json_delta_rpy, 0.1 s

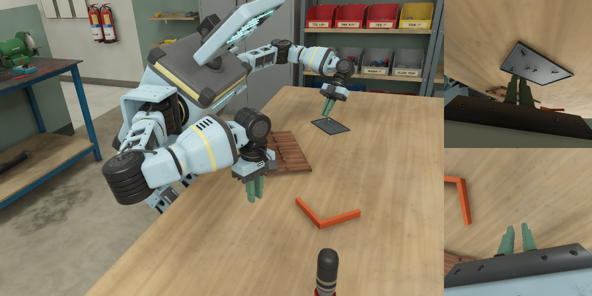R 429 -330 107, 0 0 -100, -42 -91 0, 17. L 458 411 48, -25 -54 -80, 91 -42 0, 6. Base. Camera 734 -1055 674, -42 78 -47, 90 44 -7

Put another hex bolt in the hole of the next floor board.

{"left": {"position": {"x": 0.7, "y": -12.4, "z": 4.0}, "rotation": {"roll": 2.4, "pitch": -1.3, "yaw": -7.8}, "grip": 0.00}}
